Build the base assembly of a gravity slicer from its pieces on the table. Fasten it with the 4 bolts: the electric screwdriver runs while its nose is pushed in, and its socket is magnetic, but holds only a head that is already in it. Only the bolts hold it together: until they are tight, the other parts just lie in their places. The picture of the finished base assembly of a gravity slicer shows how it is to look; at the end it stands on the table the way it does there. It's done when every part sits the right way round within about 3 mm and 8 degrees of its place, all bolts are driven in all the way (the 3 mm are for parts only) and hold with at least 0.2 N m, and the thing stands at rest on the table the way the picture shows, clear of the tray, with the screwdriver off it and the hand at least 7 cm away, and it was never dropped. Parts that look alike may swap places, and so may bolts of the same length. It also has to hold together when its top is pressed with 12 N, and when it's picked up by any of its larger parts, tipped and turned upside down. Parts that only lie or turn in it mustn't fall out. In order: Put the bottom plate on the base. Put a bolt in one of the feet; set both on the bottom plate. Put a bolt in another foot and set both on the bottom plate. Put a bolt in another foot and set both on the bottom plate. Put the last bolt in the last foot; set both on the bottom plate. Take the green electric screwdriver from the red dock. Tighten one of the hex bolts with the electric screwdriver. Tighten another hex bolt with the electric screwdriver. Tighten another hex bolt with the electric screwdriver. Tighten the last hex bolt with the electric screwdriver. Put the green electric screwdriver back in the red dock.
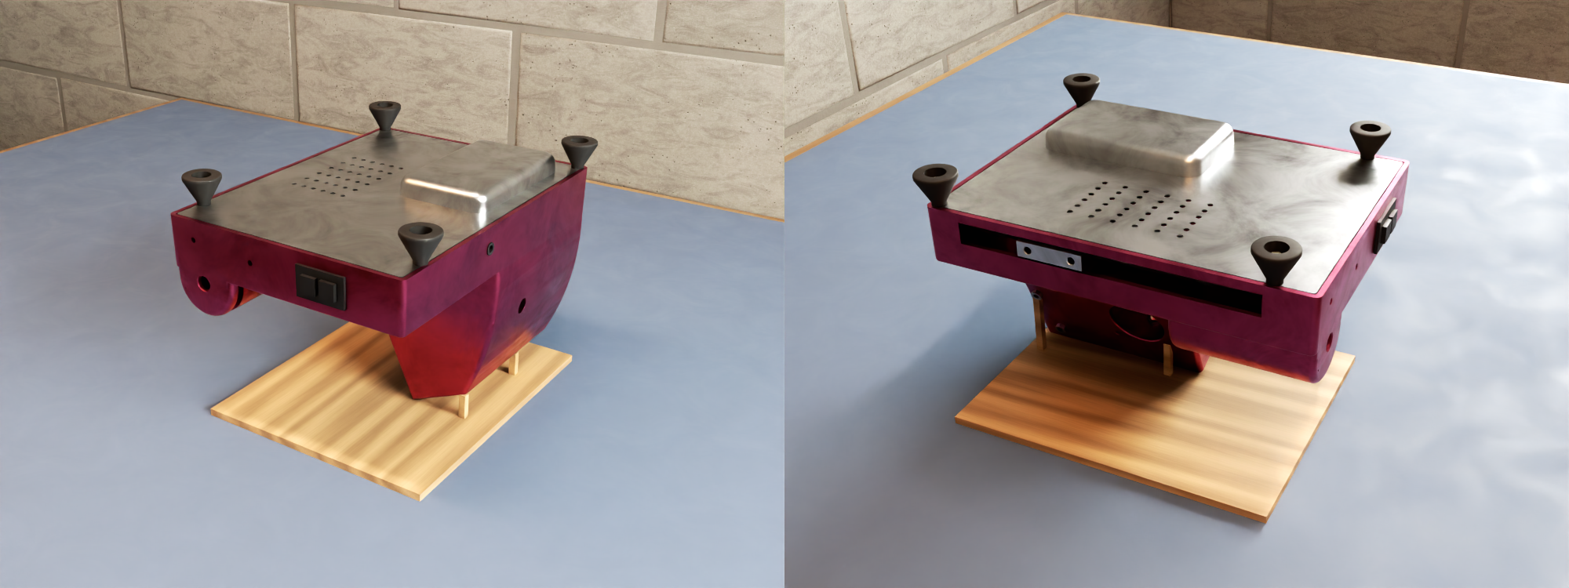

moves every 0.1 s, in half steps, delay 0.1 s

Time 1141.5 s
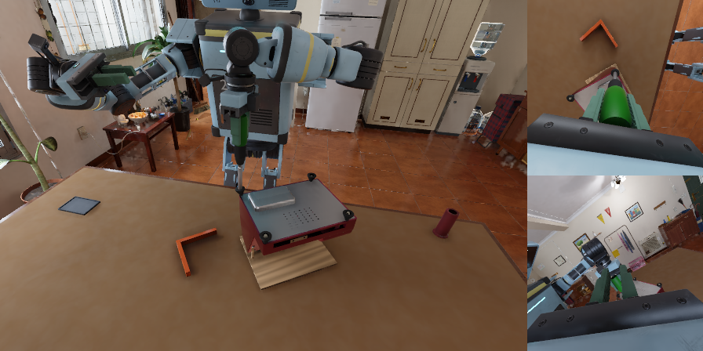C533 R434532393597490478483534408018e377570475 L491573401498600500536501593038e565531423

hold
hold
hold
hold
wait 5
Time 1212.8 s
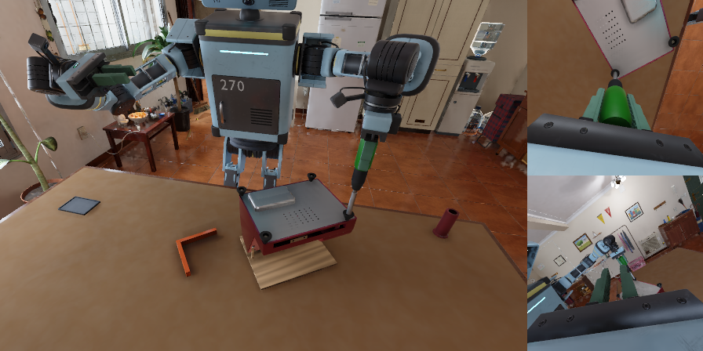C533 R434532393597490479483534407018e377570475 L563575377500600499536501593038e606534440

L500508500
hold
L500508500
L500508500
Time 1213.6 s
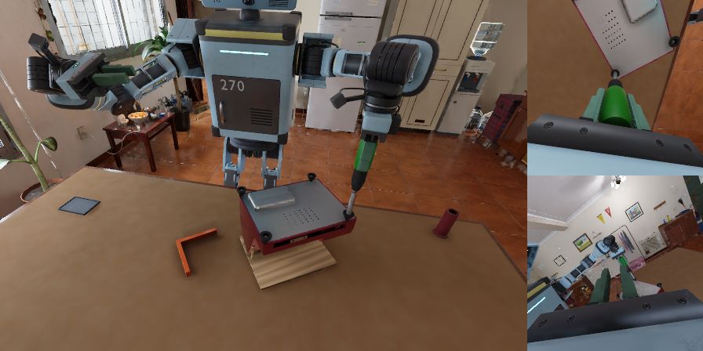C533 R434532393597490479483534407018e377570475 L563575377500600499536501593038e606534440

hold
hold
L500510500
hold
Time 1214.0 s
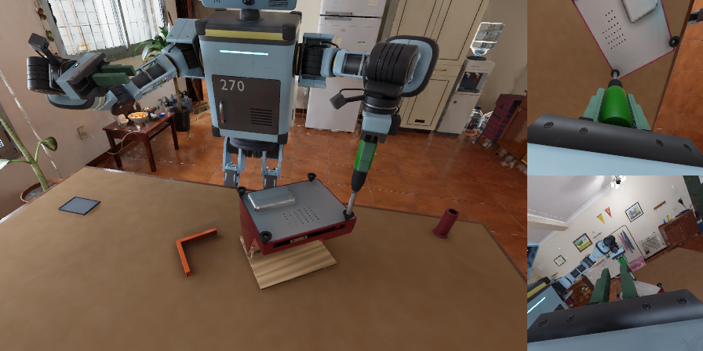C533 R434532393597490479483534407018e377570475 L563575378500600499536501593038e606534440

hold
hold
L499510498
hold
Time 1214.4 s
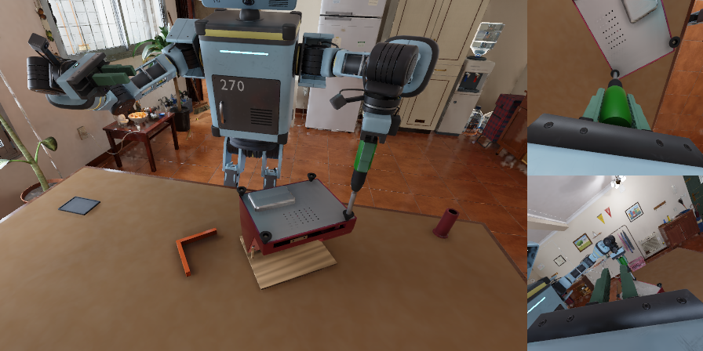C533 R434532393597490479483534407018e377570475 L563576378500600499536501593038e606534440

hold
hold
hold
hold
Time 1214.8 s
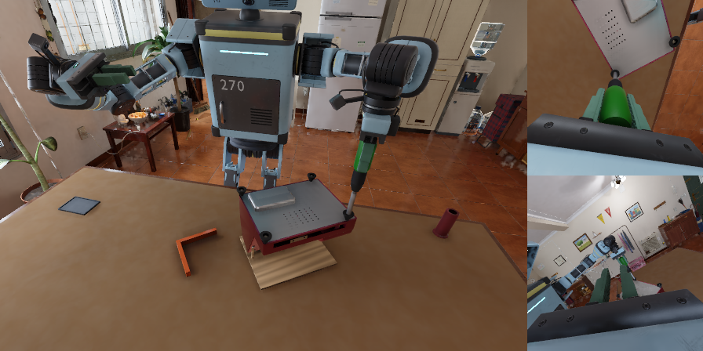C533 R434532393597490479483534407018e377570475 L563576378500600499536501593038e606534440

hold
hold
hold
hold
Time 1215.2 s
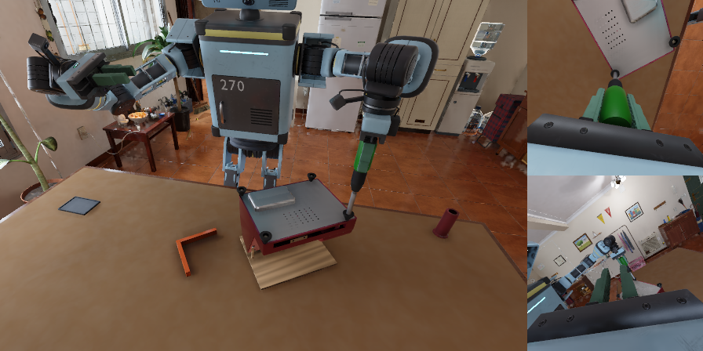C533 R434532393597490479483534407018e377570475 L563576378500600499536500593038e606534440

hold
hold
hold
hold
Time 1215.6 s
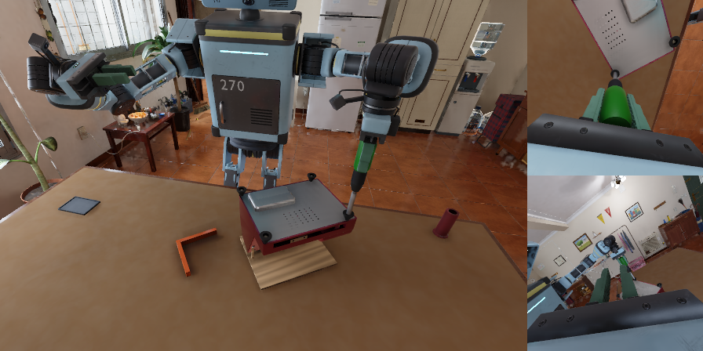C533 R434532393597490479483534407018e377570475 L563576378500600499536501593038e606534440

hold
hold
hold
hold
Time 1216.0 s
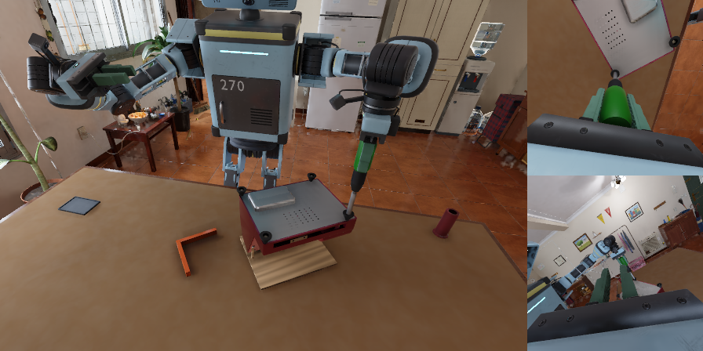C533 R434532393597490479483534407018e377570475 L563576378500600499536501593038e606534440

hold
hold
hold
hold
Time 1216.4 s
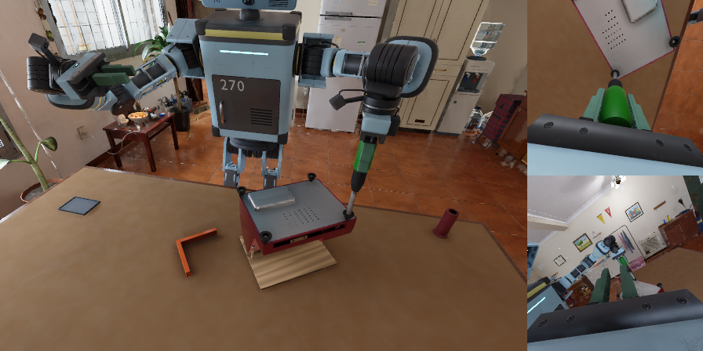C533 R434532393597490479483534407018e377570475 L563576378500600499536501593038e606534440

hold
hold
hold
hold
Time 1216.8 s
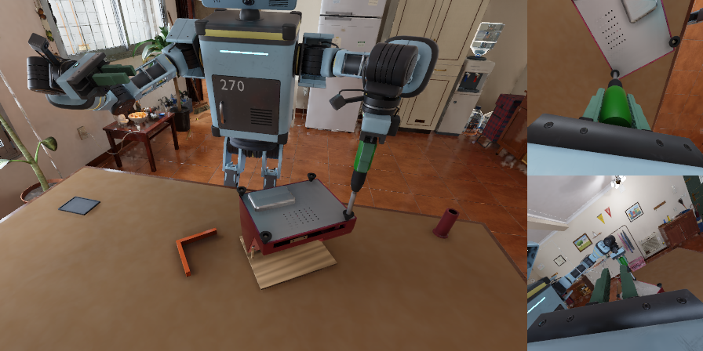C533 R434532393597490479483534407018e377570475 L563576378500600499536501593038e606534440

hold
hold
hold
hold
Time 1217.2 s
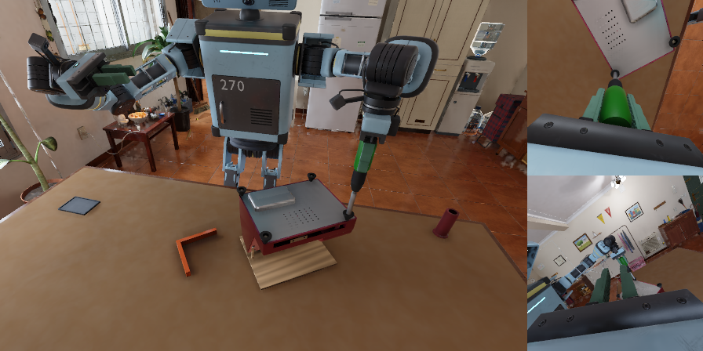C533 R434532393597490479483534407018e377570475 L563576378500600499536501593038e606534440

hold
hold
hold
hold
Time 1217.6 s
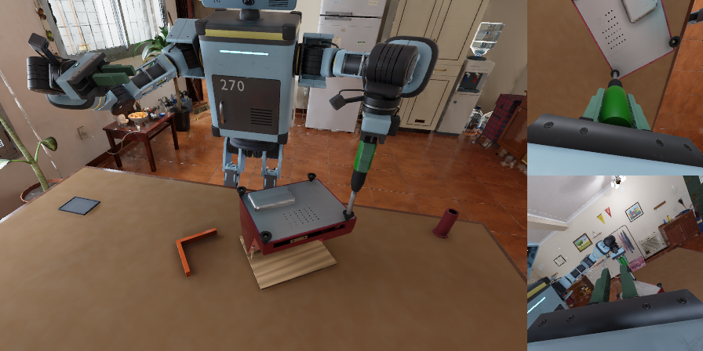C533 R434532393597490479483534407018e377570475 L563576378500600499536501593038e606534440

hold
hold
hold
hold
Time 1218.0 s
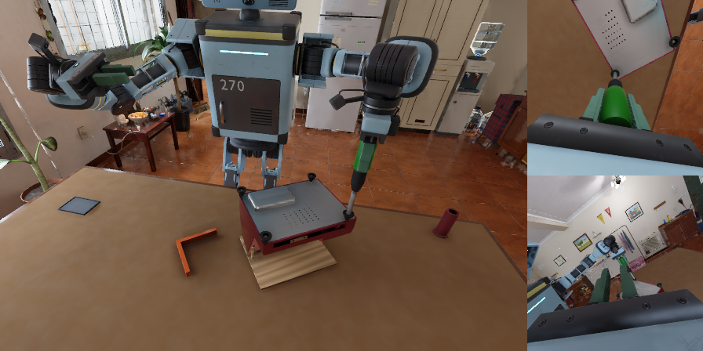C533 R434532393597490479483534407018e377570475 L563576378500600499536501593038e606534440

hold
hold
hold
hold
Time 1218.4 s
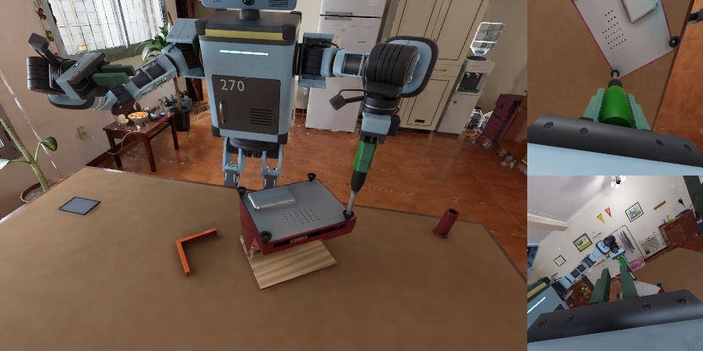C533 R434532393597490479483534407018e377570475 L563576378500600499536501593038e606534440

hold
hold
hold
hold
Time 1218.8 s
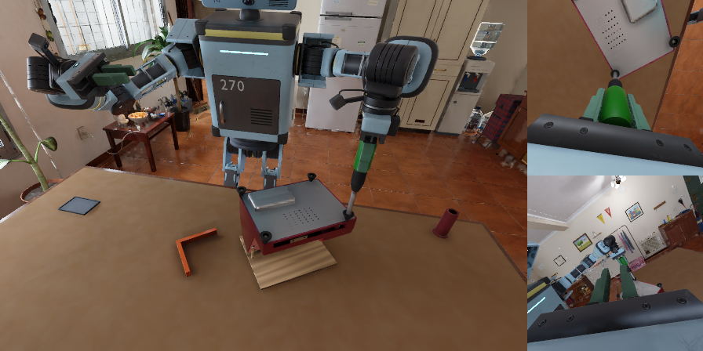C533 R434532393597490479483534407018e377570475 L563576378500600499536501593038e606534440

hold
hold
hold
hold
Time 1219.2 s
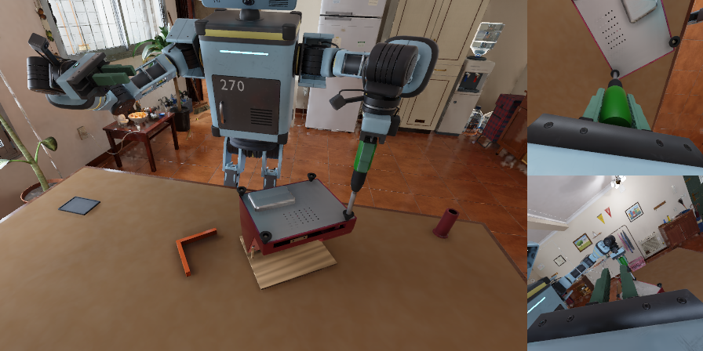C533 R434532393597490479483534407018e377570475 L563576378500600499536501593038e606534440

hold
hold
hold
hold
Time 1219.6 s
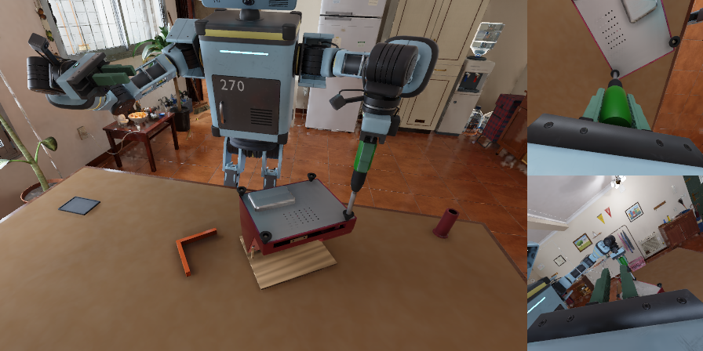C533 R434532393597490479483534407018e377570475 L563576378500600499536501593038e606534440

hold
hold
hold
hold
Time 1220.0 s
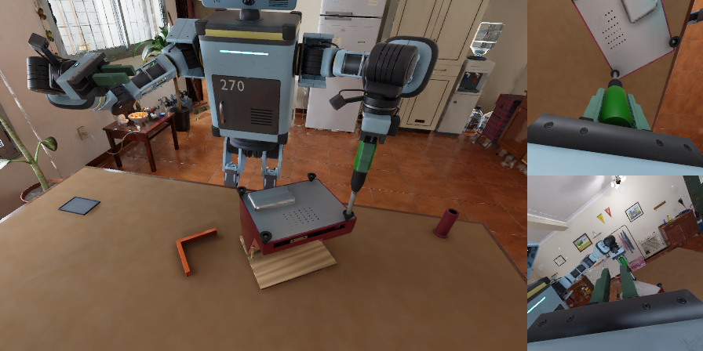C533 R434532393597490479483534407018e377570475 L563576378500600499536501593038e606534440

hold
hold
hold
hold
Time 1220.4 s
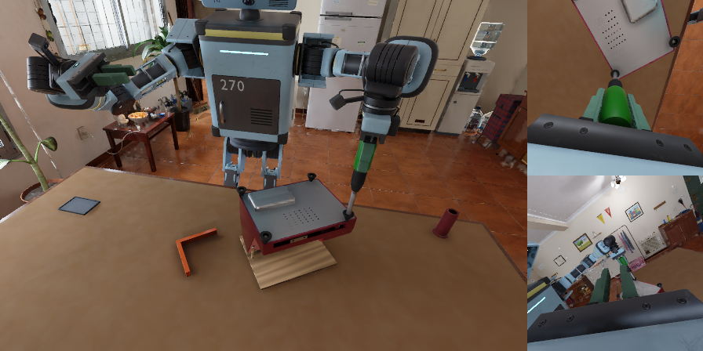C533 R434532393597490479483534407018e377570475 L563576378500600499536501593038e606534440

hold
hold
hold
hold
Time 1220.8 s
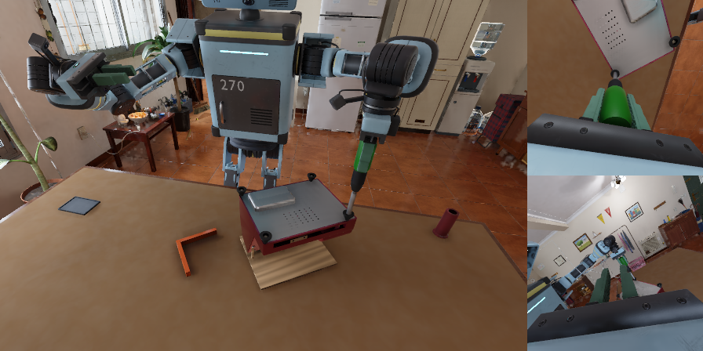C533 R434532393597490479483534407018e377570475 L563576378500600499536501593038e606534440

hold
hold
hold
hold
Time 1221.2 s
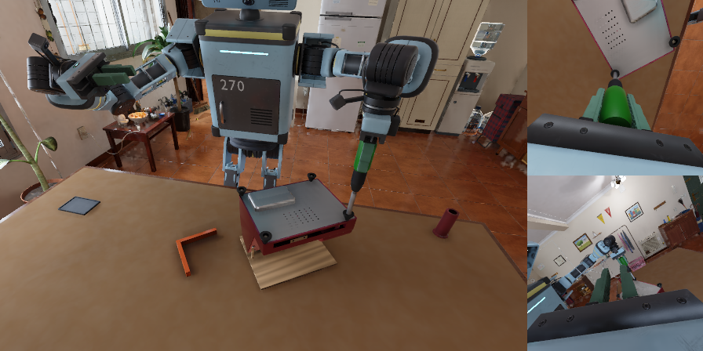C533 R434532393597490479483534407018e377570475 L563576378500600499536501593038e606534440

hold
hold
hold
hold
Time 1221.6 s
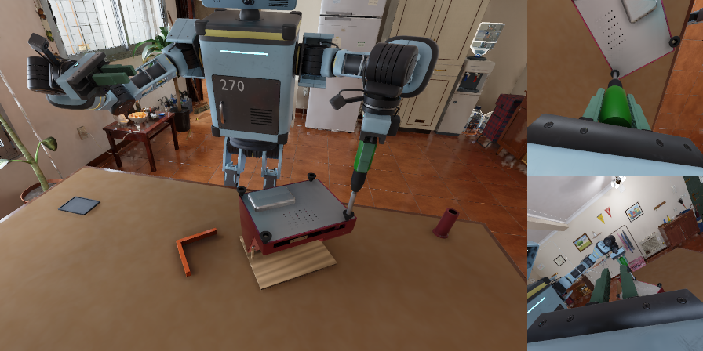C533 R434532393597490479483534407018e377570475 L563576378500600499536501593038e606534440

hold
hold
hold
hold
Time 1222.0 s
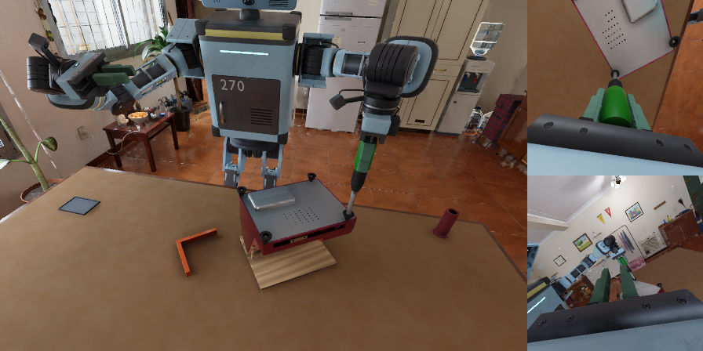C533 R434532393597490479483534407018e377570475 L563576378500600499536501593038e606534440

hold
hold
hold
hold
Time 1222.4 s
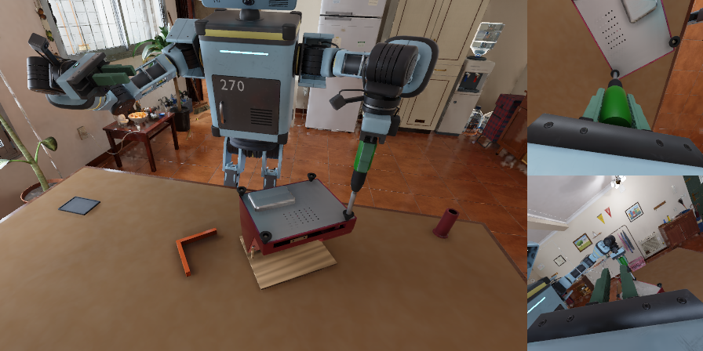C533 R434532393597490479483534407018e377570475 L563576378500600499536501593038e606534440

hold
hold
hold
hold
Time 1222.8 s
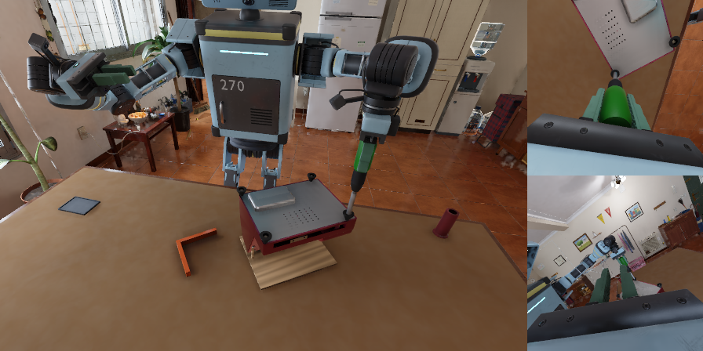C533 R434532393597490479483534407018e377570475 L563576378500600499536501593038e606534440

hold
hold
hold
hold
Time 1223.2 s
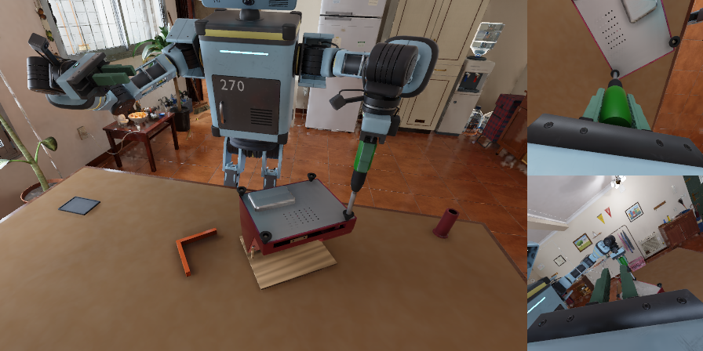C533 R434532393597490479483534407018e377570475 L563576378500600499536501593038e606534440

hold
hold
hold
hold
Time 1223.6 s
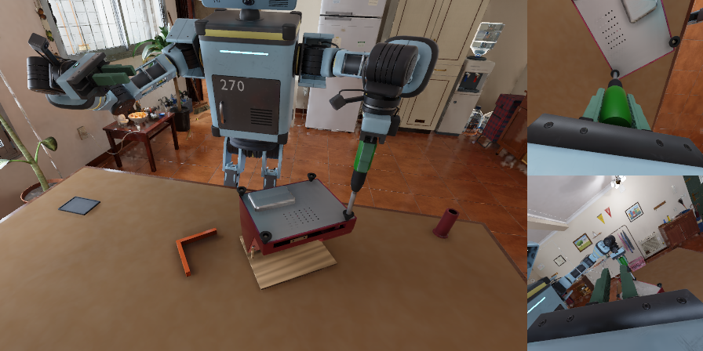C533 R434532393597490479483534407018e377570475 L563576378500600499536501593038e606534440

hold
hold
hold
hold
